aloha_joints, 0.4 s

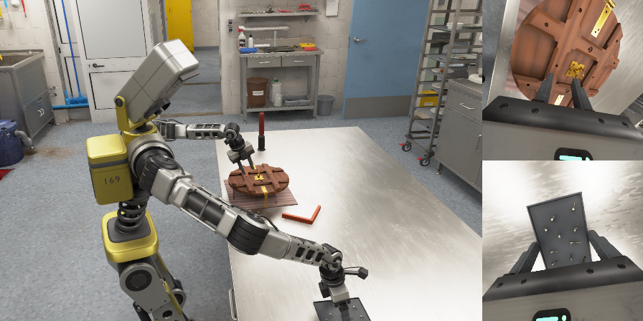R joints 66 58 -99 64 83 -44 27, 505 -472 15, 25 -7 -97, -26 -96 0, 96. L joints 47 51 -52 95 -126 78 125, 526 299 134, 35 0 -94, 94 0 35, 35. Torso joints 448. Base. Camera -93 -1189 926, 33 84 -42, 93 -37 -1
[0.826, 0.894, -0.905, 1.657, -2.207, 1.354, 2.177, 0.32, 1.152, 1.015, -1.729, 1.115, 1.456, -0.772, 0.466, 0.87, 0.448, 0.000, 0.000, 0.000]

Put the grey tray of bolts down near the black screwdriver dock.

[0.824, 0.897, -0.904, 1.660, -2.206, 1.352, 2.177, 0.32, 1.168, 1.034, -1.727, 1.147, 1.441, -0.788, 0.483, 0.81, 0.448, 0.000, 0.000, 0.000]
